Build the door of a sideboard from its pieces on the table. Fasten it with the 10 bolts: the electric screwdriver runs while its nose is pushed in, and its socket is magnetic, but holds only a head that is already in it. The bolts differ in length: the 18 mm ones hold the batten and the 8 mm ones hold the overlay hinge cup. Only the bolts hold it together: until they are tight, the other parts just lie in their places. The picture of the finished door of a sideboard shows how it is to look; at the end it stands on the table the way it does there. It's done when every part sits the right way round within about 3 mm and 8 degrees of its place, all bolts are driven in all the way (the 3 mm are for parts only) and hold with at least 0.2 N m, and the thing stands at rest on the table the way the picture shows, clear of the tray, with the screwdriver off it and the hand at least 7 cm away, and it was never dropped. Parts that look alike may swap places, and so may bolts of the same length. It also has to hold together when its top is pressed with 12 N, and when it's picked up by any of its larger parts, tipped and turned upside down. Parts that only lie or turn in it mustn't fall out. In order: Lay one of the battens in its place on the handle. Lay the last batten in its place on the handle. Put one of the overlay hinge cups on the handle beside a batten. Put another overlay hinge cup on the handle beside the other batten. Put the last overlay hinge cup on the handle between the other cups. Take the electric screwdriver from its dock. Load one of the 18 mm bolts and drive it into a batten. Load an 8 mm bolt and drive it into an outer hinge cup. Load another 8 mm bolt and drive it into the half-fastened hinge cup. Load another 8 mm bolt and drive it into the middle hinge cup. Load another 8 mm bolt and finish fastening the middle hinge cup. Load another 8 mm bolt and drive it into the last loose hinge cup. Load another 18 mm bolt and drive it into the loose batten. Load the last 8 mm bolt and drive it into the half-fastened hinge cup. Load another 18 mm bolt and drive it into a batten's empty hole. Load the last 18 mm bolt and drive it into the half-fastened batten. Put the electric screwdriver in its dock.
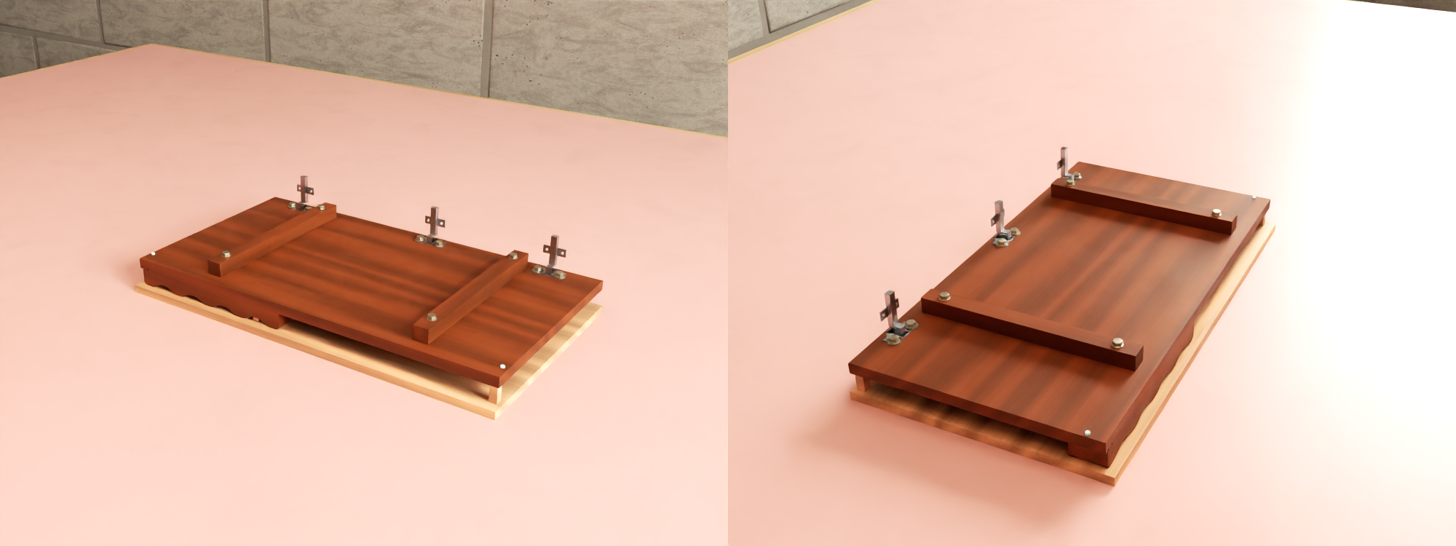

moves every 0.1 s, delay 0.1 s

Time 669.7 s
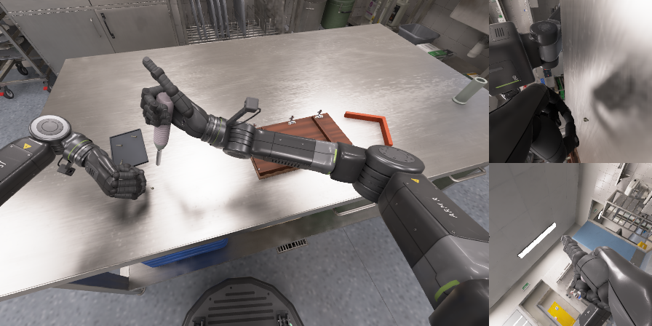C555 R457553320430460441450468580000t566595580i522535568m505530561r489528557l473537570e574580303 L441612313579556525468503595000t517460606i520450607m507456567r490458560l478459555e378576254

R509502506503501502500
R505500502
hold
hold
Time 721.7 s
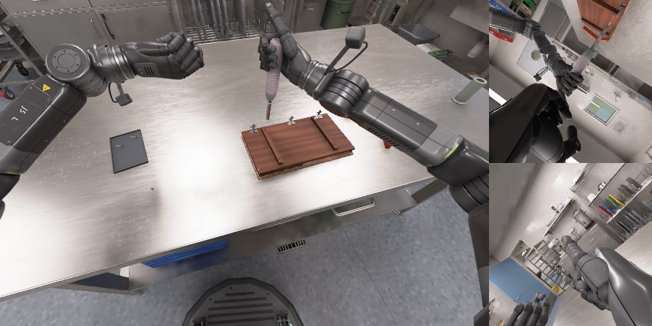C554 R504549363400494503504484599000t566595580i522534566m505530560r489528556l473536570e610570289 L475547367549476584414476544003t517466607i518440608m506456574r490460566l479461559e390573275

R499503497500500499500 L500502524500482511500e495456509
R499500498 L499507521498483513500
L498513516497486515500
L497517512495488517500e504438506
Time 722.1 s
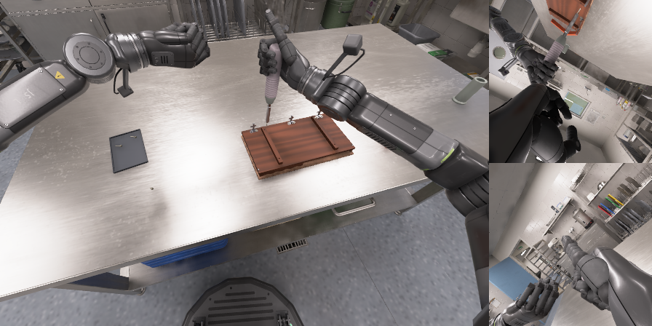C555 R504551363400494503504485599000t566595580i522534566m505530560r489528556l473536570e610573289 L475549377532482593410464524003t517466607i518440608m506456574r490460566l479461559e389557279

L496520508494490518500e509445505
L495521505494491518500
L494523501493493518500
L493525498492494519500
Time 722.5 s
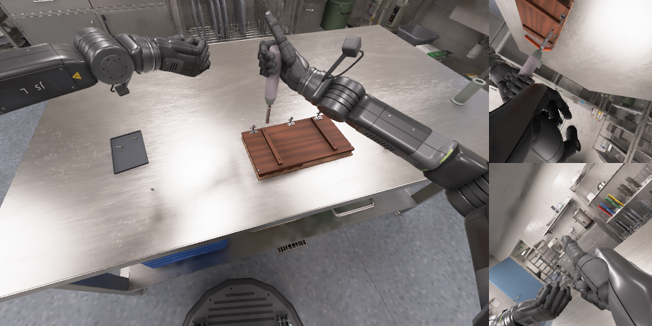C554 R504551363400494503504484599000t566595580i522534566m505530560r489528556l473536570e609573289 L473558381523495597418445516003t517466607i518440608m506456574r490460566l479461559e391536281

L493525495491496519500
L493524492491497518500
R500498498 L493525489490499518500
L493524487490500518500
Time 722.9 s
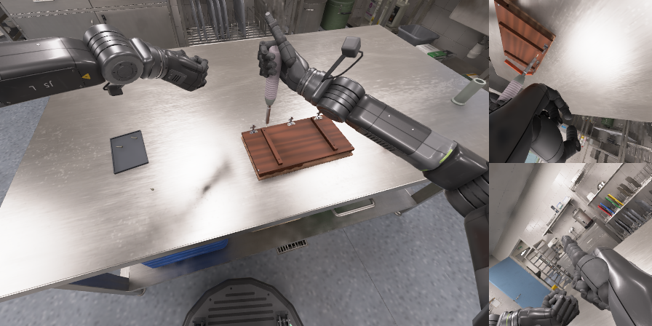C554 R504551363400494503504485599000t566595580i522534566m505530560r489528556l473536570e609573289 L470569379517511598434428520003t517466607i518440608m506456574r490460566l479461559e394531282

L492523485489502518500
L491523484489502518500
L490522483489503517500e508491503
Re500499502 L490523481489504516500
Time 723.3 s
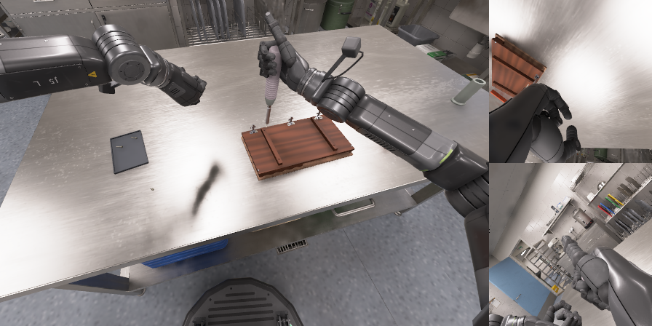C554 R504551363400494503504485599000t566595580i522534566m505530560r489528556l473536570e609573289 L466580373514529595453418532003t517466607i518440608m506456574r490460566l479461559e397528284

L490521479488505516500e507493503
L490524478487505516500
L490515480488506515500
L489519476487506514500
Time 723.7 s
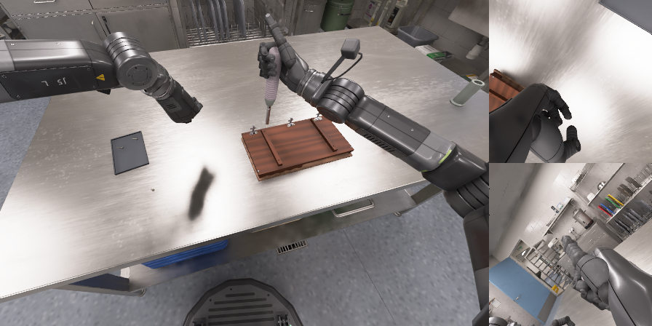C554 R504551364400494503504484599000t566595580i522534566m505530560r489528556l473536570e609573289 L462590366512546588474416548003t517466607i518440608m506456574r490460566l479461559e399526285

L489517475486507514500
L489515475486507514500
L489514474485508513500
L490513472485508512500
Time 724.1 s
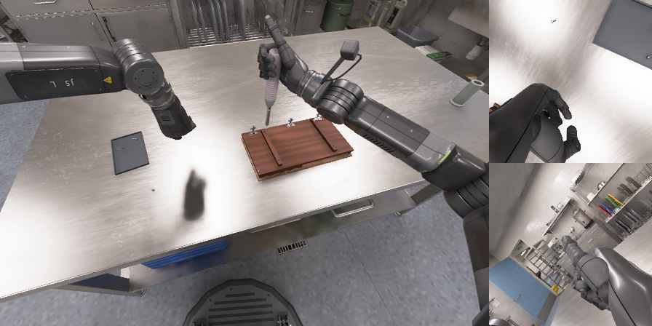C554 R502550360400494504505485599000t566595580i522534566m505530560r489528556l473536570e606571284 L454596351511566574498426567003t517466607i518440608m506456574r490460566l479461559e399523284

L490511472485508511500
L490511472485508511500
L489510472484508510500
L489510472484508509500
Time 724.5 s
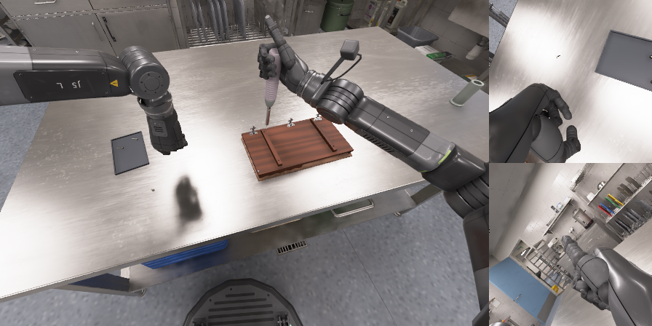C554 R502550360400494504505485599000t566595580i522534566m505530560r489528556l473536570e606571285 L450600341508579560514439578003t517466607i518440608m506456574r490460566l479461559e400523285

L489508472483508508500e507499504
Re501500503 L490506471483509508500
L491505470483509507500e507500505
L491507469482509507500
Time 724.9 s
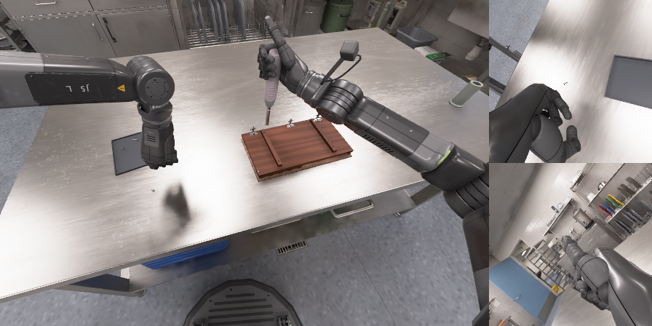C554 R502550360400494504505484599000t566595580i522534566m505530560r489528556l473536570e606571285 L446604330504591540529460587003t517466607i518440608m506456574r490460566l479461559e402523286

L491503471482508506500
L491502471482507505500
L491503473484506504500
L492503477485506503500
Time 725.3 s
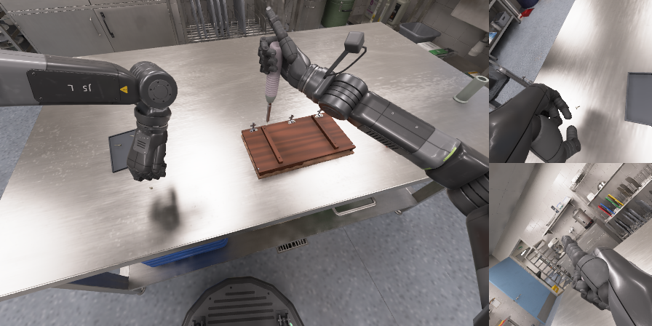C555 R504550362400494503504485599000t566595580i522534566m505530560r489528556l473536570e610572288 L445605319500599517540485590003t517466607i518440608m506456574r490460566l479461559e406524288

L494508481488505503500
L496513485490504502500
L497517489493503502500
L498517494
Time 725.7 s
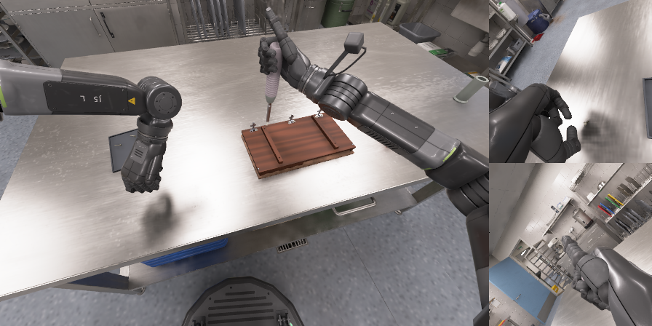C555 R504550363400494503504485599000t566595580i522534566m505530560r489528556l473536570e610572288 L443609312498600501546500589003t517466607i518440608m506456574r490460566l479461559e407527290

L498515497
L498510498
L499505499
hold
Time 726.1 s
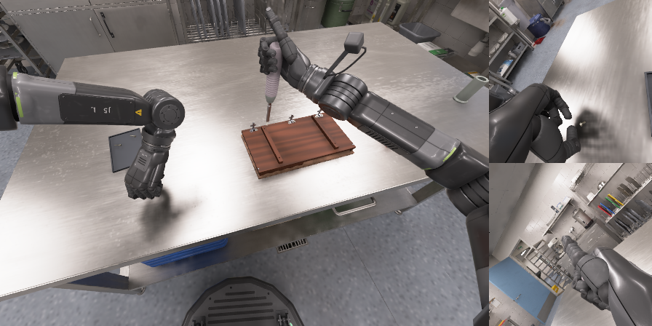C555 R504550363400494503504485599000t566595580i522534566m505530560r489528556l473536570e610572288 L442614311497600499547502588003t517466607i518440608m506456574r490460566l479461559e407531291

L500499499
hold
hold
hold
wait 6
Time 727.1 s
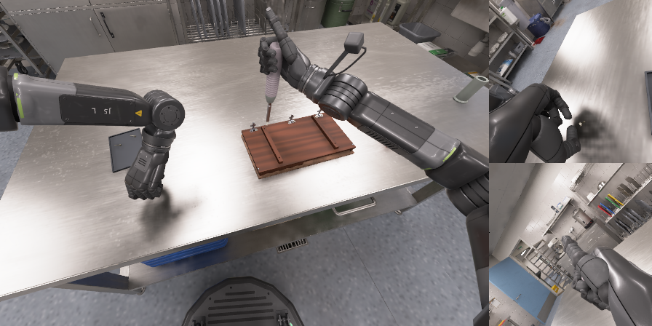C555 R504550363400494503504485599000t566595580i522534566m505530560r489528556l473536570e610572288 L442615311497600499547502588003t517466607i518440608m506456574r490460566l479461559e407531291

hold
hold
hold
hold
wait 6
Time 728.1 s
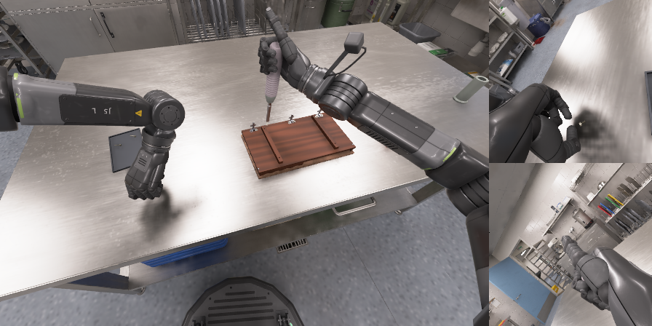C555 R504550363400494503504485599000t566595580i522534566m505530560r489528556l473536570e610572288 L442615311497600499547502588003t517466607i518440608m506456574r490460566l479461559e407531291

hold
hold
hold
hold
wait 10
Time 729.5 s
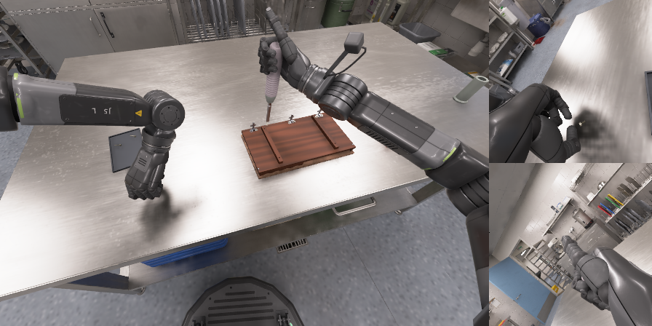C555 R504550363400494503504485599000t566595580i522534566m505530560r489528556l473536570e610572288 L442615311497600499547502588003t517466607i518440608m506456574r490460566l479461559e407531291

hold
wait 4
R498498497
R496498495
R495499494
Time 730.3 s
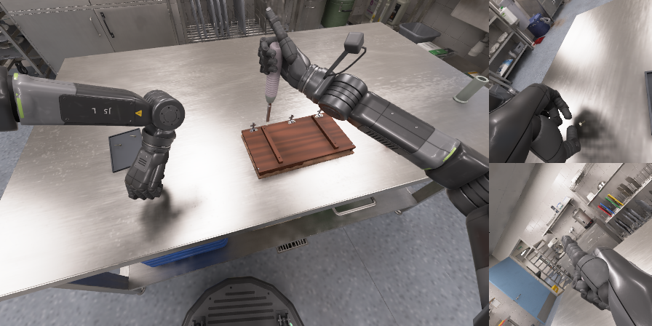C555 R504550362400494503504485599000t566595580i522534566m505530560r489528556l473536570e610572288 L442615311497600499547502588003t517466607i518440608m506456574r490460566l479461559e407531291

R495500494
R496501495
R497502496
R499501498
